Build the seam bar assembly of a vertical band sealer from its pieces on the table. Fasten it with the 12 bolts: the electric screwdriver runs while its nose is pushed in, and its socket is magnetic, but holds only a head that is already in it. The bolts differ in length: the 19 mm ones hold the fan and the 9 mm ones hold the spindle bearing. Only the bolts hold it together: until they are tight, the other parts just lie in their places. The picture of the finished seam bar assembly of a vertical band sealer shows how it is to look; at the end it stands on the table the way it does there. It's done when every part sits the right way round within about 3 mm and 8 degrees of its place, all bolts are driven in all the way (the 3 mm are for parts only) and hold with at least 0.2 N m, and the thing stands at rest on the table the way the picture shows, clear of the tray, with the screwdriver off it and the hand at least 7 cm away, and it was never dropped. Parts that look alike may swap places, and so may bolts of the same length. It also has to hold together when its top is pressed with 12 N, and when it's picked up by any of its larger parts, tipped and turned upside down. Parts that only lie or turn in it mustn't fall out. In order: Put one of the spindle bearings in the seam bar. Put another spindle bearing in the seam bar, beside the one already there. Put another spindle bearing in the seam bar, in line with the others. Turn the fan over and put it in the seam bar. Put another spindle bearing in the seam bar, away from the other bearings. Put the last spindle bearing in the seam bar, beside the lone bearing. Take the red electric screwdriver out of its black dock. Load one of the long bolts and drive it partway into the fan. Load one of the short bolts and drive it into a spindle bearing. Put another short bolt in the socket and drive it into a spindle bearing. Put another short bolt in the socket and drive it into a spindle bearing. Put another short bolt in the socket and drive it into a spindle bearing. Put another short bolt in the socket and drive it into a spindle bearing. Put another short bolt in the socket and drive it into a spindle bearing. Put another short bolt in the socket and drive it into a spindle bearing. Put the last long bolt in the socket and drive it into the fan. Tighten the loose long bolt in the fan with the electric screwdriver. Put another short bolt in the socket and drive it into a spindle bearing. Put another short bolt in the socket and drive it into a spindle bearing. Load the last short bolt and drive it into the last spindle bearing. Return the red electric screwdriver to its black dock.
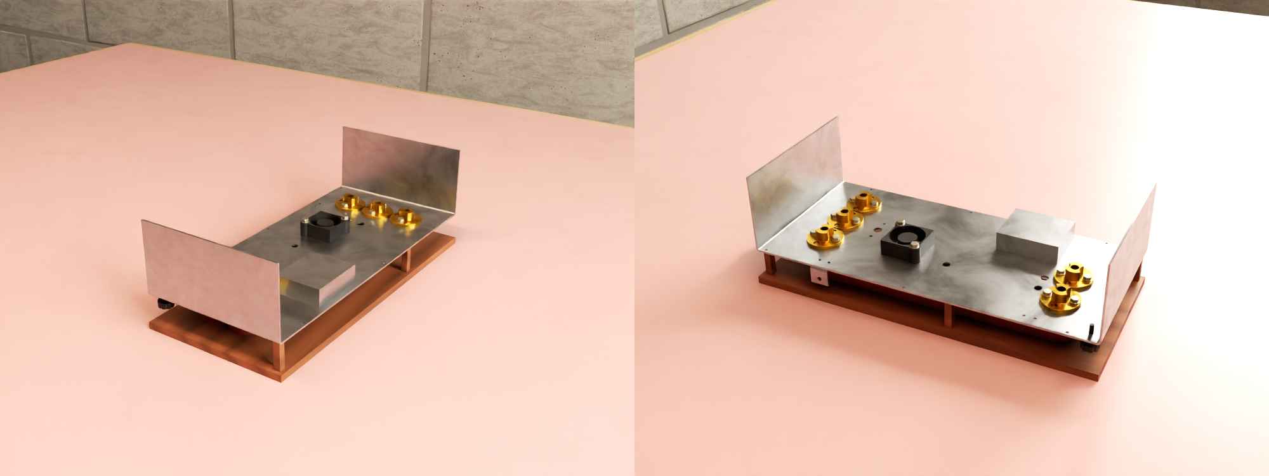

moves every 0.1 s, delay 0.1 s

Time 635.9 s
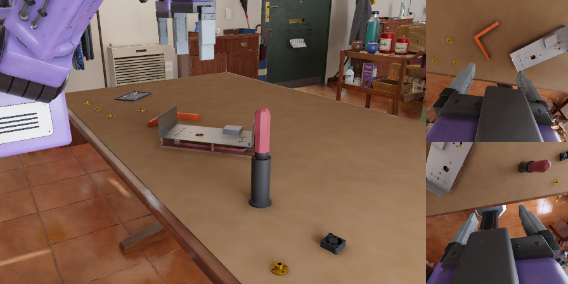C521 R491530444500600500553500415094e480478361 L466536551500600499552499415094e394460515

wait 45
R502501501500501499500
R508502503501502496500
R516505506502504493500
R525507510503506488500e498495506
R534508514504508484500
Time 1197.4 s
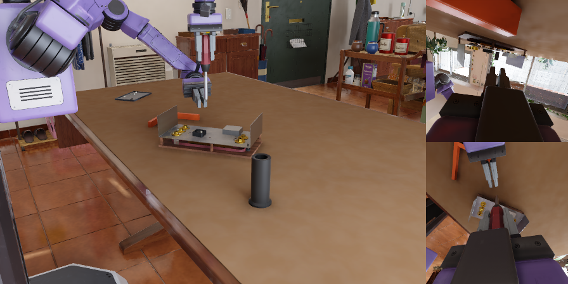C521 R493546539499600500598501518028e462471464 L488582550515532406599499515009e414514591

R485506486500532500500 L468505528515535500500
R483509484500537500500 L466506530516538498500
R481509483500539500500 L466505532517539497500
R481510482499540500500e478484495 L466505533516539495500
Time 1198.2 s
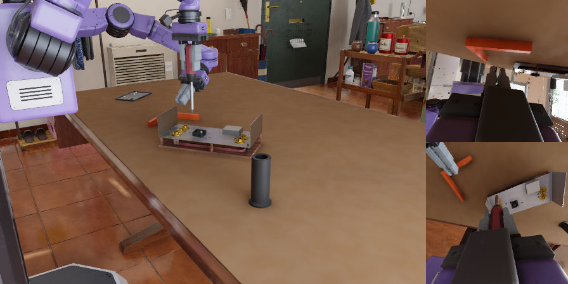C521 R482553528500600500579500438028e448461461 L467586570452563440577499437009e420517582

R482511484500535500500 L471504536511540488500
R485512487500530500500 L473504536510540487500
R488512490500523500500 L474504536508540486500
R492511493500515500500 L475504535506540485500
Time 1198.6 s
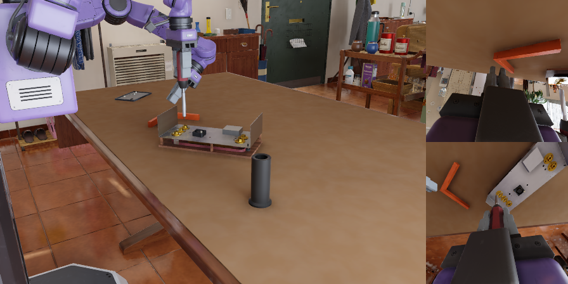C521 R477557524500600500551500414028e441458462 L458588582442577472543499410009e418505582

R495510496500508500500 L476503535505540484503
R498508498 L477503535503540483503
R499505499 L479502534501540483496
L480502533499540483500
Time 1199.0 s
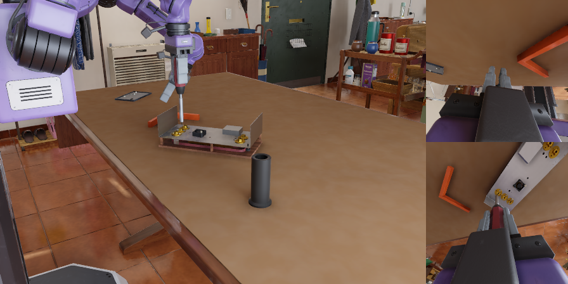C521 R476560523499600500545500411028e440458463 L450589594451587499499499400008e410491585

L480501532497539484500
L479502531496539484500e450481532
L479502530494539485500
L479503529492539485500
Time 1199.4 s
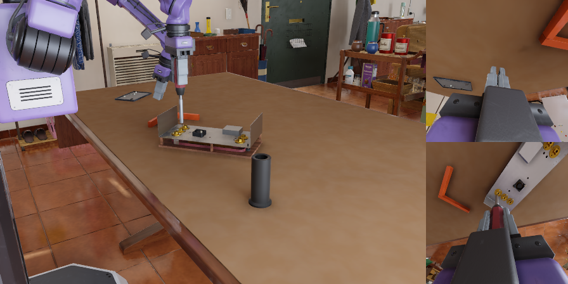C521 R475560523499600500545501411028e440458463 L443590604471595512456499410007e395484595

L479503528491539487500
L479503527489539488500
R500499500 L479502526488539489500e431524535
L477502525487539490500
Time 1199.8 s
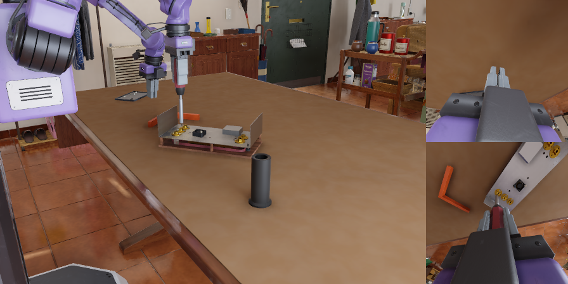C521 R475560523500600500545501411028e440458463 L437591614491599509422498438007e374487607

L476502524486539492500
L475502524485539493500
L475502524485539495500
L474503524484539497500
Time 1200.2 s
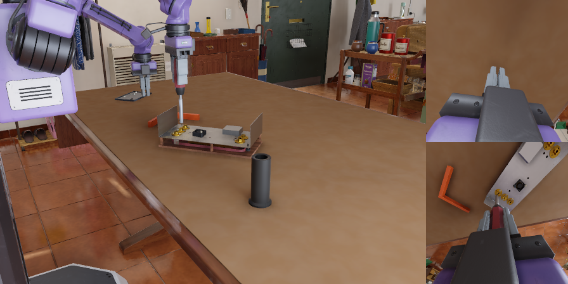C521 R475560523500600500545500411028e440458463 L429592622500600494403499477007e354499614

L473503524484539499500
L472502524484539501500
L470501524484539503500
L470500525484539504500
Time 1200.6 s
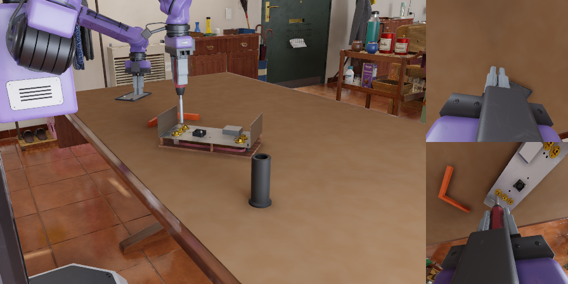C521 R475560523500600500545500411028e440458463 L420593630494597477402499521007e351506616

L471500525485537505500
L474503522487533506500
L479505518490527506500
L485507513493520505500
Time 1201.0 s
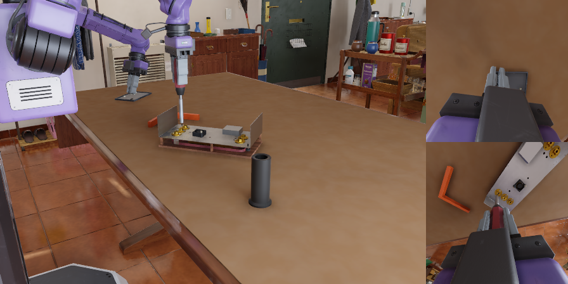C521 R475560523500600500545500411028e440458463 L412593637477592467418500557007e357508616

L491508508496513503500
L495508504
L498506502
hold
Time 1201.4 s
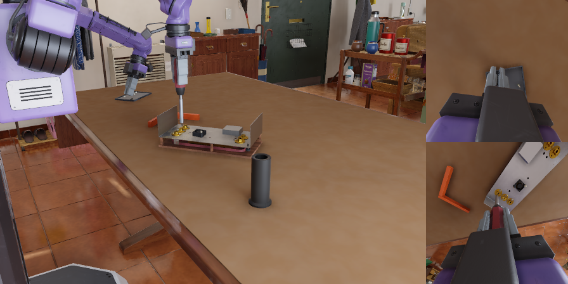C521 R476560523500600500545500411028e440458463 L409596639471590467425500566007e361509617

hold
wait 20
R500500500
R500502500
hold
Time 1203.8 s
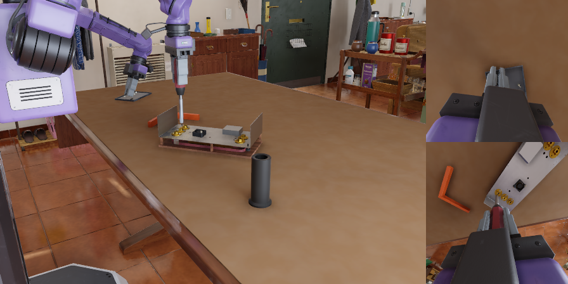C521 R476560523500600500545500411028e440458463 L410596639471590467425500566007e361509617

R500503500
R500503499
R500503499
hold
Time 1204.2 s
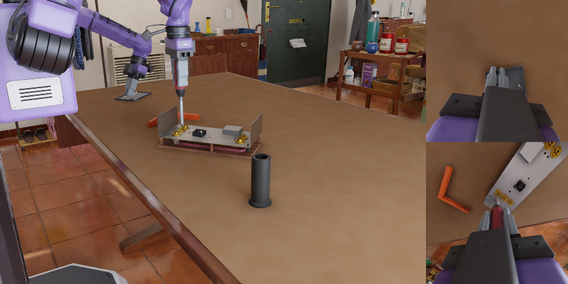C521 R476562523500600500545500411028e440458463 L410596639471590467425500566007e361509617

R501501499
hold
R501500501
R500500501
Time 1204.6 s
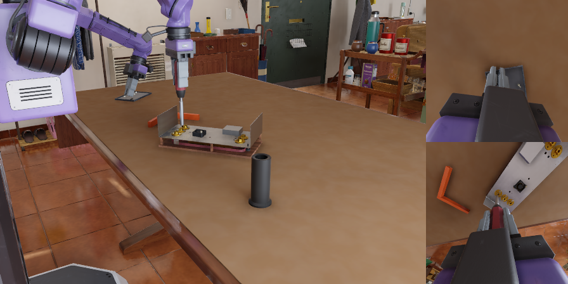C521 R476562523499600500545501411028e441459464 L410596639471590467425500566007e361509617

R499500501
R498500501
R498500500
R498500499
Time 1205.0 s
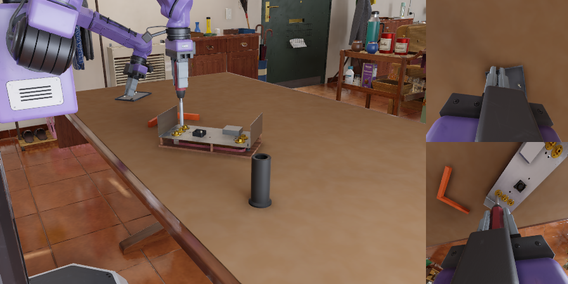C521 R476562523500600500545500411028e440459464 L410596639471590467425500566007e361509617

R499500498
R500500497
R501500498
R502500499
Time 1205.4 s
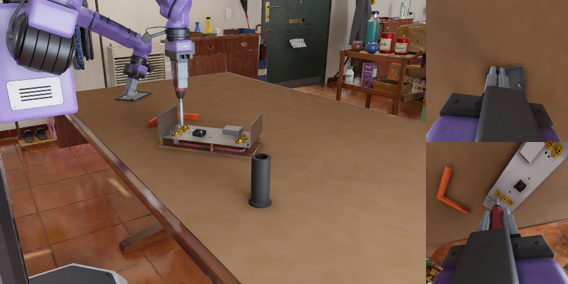C521 R475563523500600501545501411028e440459464 L410596639471590467425500566007e361509617

R502500500
R502500501
R501501502
R500500501
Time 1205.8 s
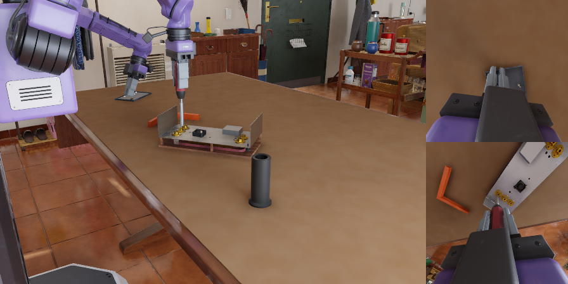C521 R476563523499600500545501411028e441459464 L410596639471590467425500566007e361509617

R499500500
hold
hold
hold
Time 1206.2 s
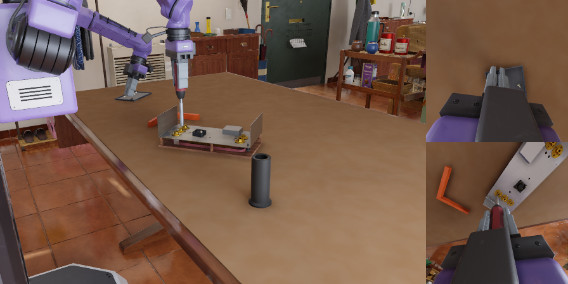C521 R476563523500600500545500411028e441459464 L410596639471590467425500566007e361509617

hold
hold
hold
Re493500505
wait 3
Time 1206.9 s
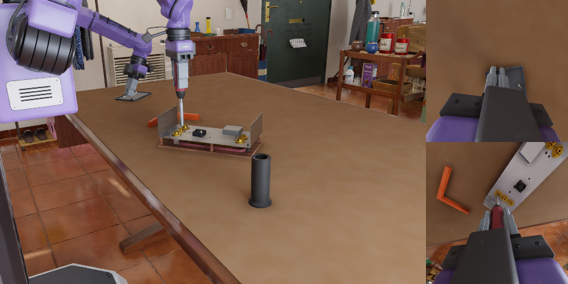C521 R476563523499600500545500411028e439459465 L410596639471590467425500566007e361509617

hold
hold
R500504500
R500506500
R500508500
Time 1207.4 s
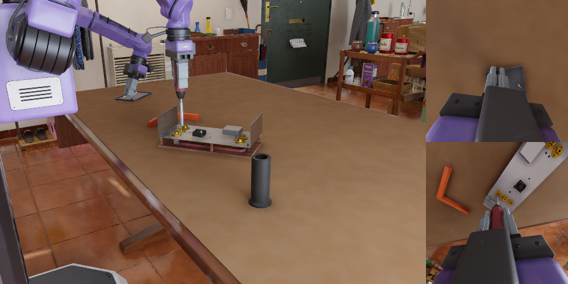C521 R476563523500600500545500411028e439459466 L409596639471590467425500566007e361509617

hold
hold
hold
R500505500
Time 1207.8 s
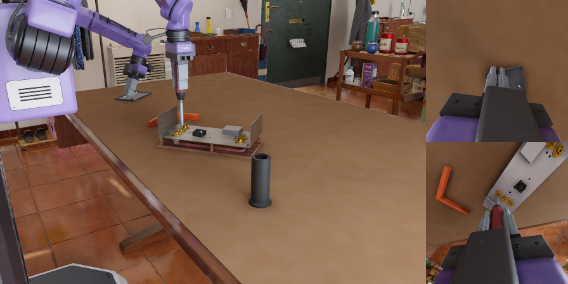C521 R476564523500600500545500411028e439459466 L409596639471590467425500566007e361509617

hold
hold
R500506499
hold
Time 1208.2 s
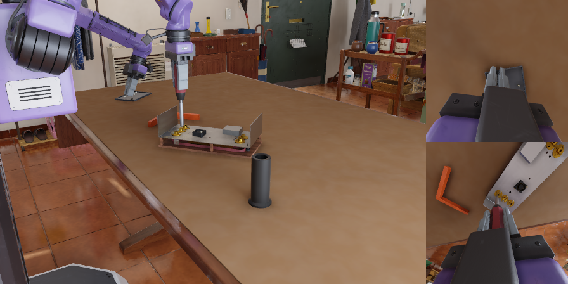C521 R476564523500600500545500411028e439459466 L409596639471590467425500566007e361509617

hold
R500505500
hold
R500506500
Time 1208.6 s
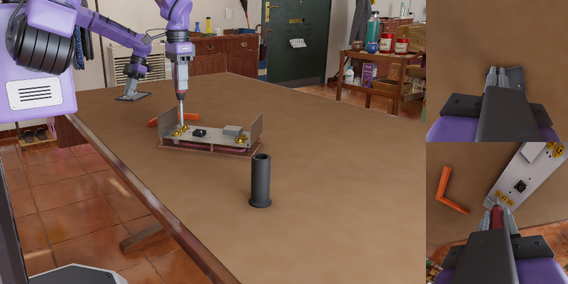C521 R476564523500600500545500411028e439459466 L409596639471590467425500566007e361509617

hold
hold
hold
hold
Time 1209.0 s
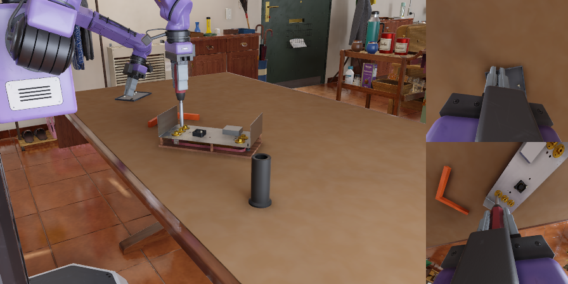C521 R475564523500600500545500411028e439459466 L409596639471590467425500566007e361509617

hold
hold
R500506500
hold
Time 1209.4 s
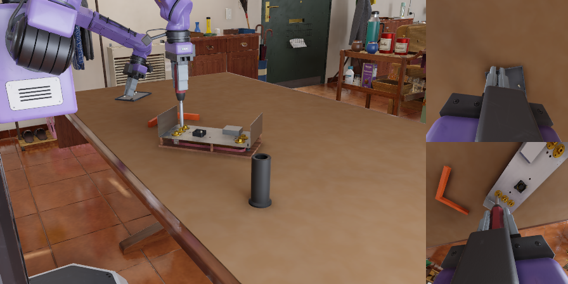C521 R476564523500600500545500411028e439459466 L409596639471590467425500566007e361509617

hold
hold
R500506500
hold
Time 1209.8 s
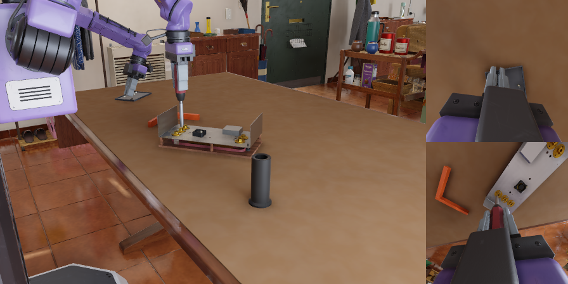C521 R476564523500600500545500411028e439459466 L409596639471590467425500566007e361509617

hold
hold
R500506500
hold
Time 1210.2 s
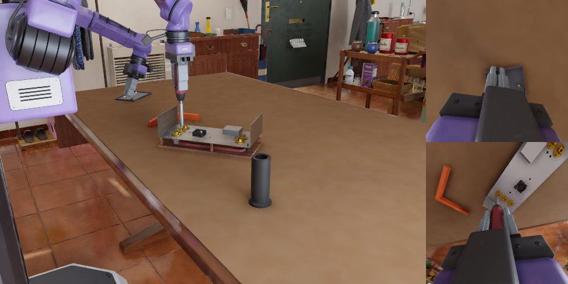C521 R475564523500600500545500411028e439459466 L409596639471590467425500566007e361509617

hold
hold
hold
R500506500
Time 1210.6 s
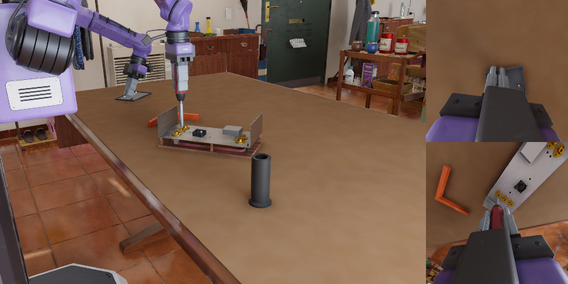C521 R475564523500600500545500411028e439459466 L409596639471590467425500566007e361509617

hold
hold
hold
hold
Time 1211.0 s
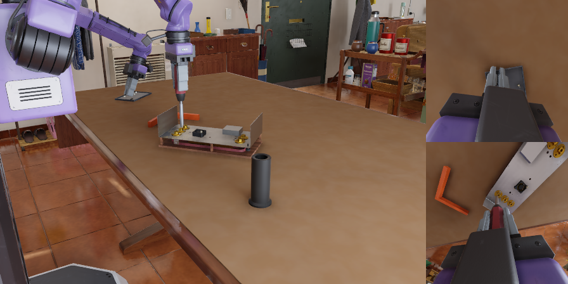C521 R475565523500600500545500411028e439459466 L409596639471590467425500566007e361509617

R500506499
R500506499
hold
hold
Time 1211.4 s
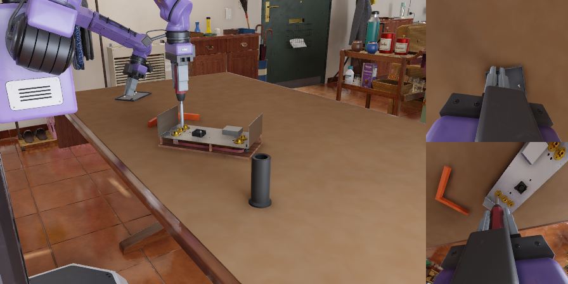C521 R476565523500600501545500411028e439459466 L409596639471590467425500566007e361509617

hold
hold
hold
hold
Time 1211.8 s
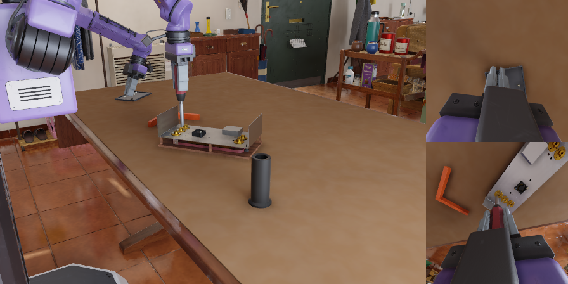C521 R476565523500600501545500411028e439459466 L409596639471590467425500566007e361509617

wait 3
Re497502507
Le498503501
hold
hold
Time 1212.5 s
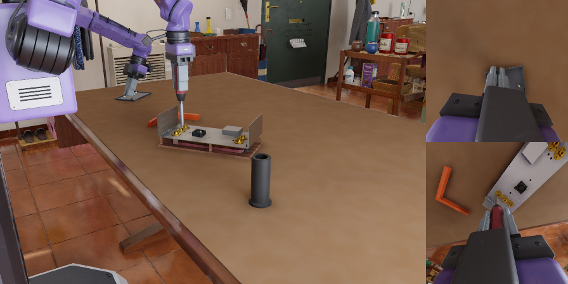C521 R476565523500600501545501411028e438459467 L409596639471590467425500566007e361510617

hold
R500504499
R500502499e506502497
R500499499
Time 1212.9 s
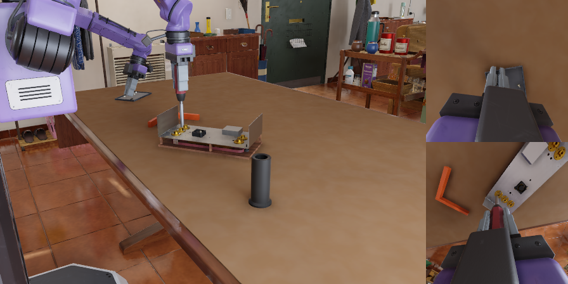C521 R476565523500600501545500411028e438459467 L409596639471590467425500566007e361510617

R499497499e508500492
R499494499
R499493499
R500489499
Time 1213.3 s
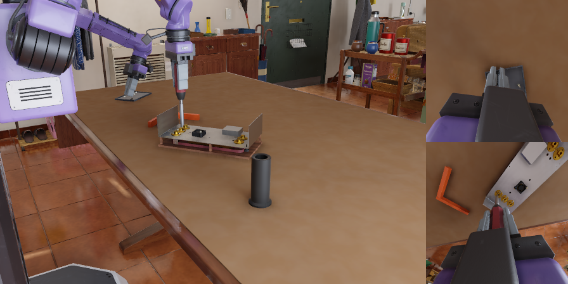C521 R476564523500600501545500411028e439459465 L410596639471590467425500566007e361510617

R500487499
R500490500
R500495500
hold
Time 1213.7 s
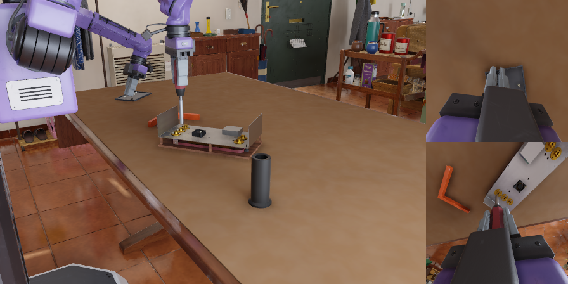C521 R476560523500600500545500411028e439458463 L409596639471590467425500566007e361510617

hold
hold
hold
hold
hold
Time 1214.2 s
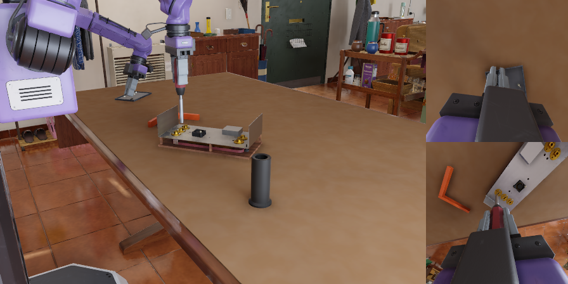C521 R476560523500600500545500411028e439458463 L410596639471590467425500566007e361510617

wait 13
L500502500502499499500
L500504501504498497500
L500506501505497496500
L500506501504498496500
L500506500
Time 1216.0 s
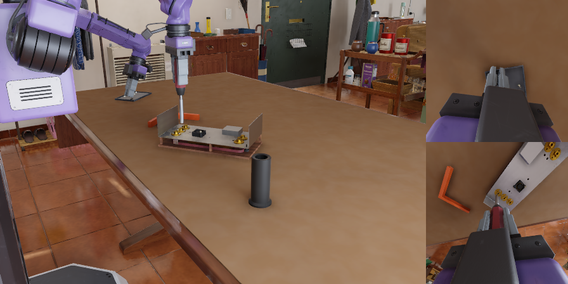C521 R476560523500600500545500411028e439458464 L410598640475592470423500564007e358511617

L500506500
L500505500
L500504500
L500503500
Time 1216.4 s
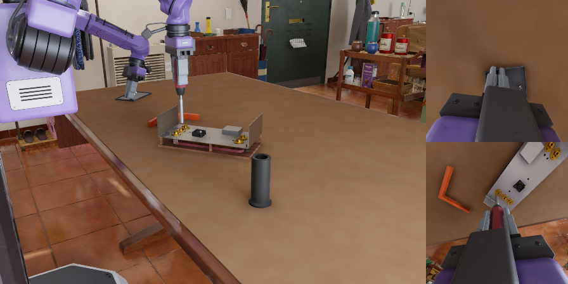C521 R476560523500600500545500411028e439458463 L410600640476593471423500564007e358511617

L500503500
hold
L500500500
hold
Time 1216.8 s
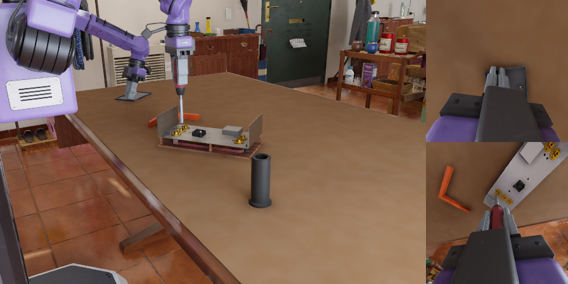C521 R476560523500600500545501411028e439458464 L410600640476593471423500564007e358511617

hold
hold
hold
hold
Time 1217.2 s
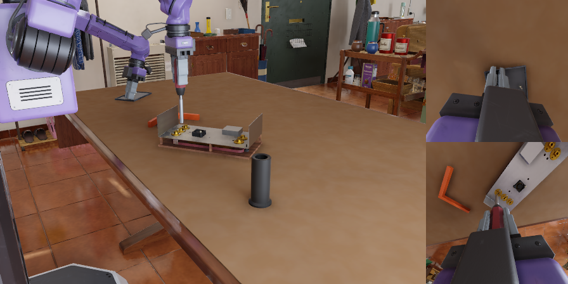C521 R476560523500600500545500411028e439458464 L410600640476593471423500564007e358511617

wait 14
L500500500500500500503
L500500500500499500503
L500500500500499500490
hold
hold
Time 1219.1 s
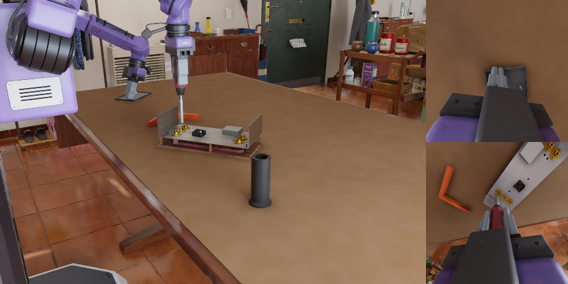C521 R476560523500600500545500411028e439458463 L410600640476593471422500563001e358511617

hold
hold
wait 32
R501498501
R505495502500501500500 L499498500
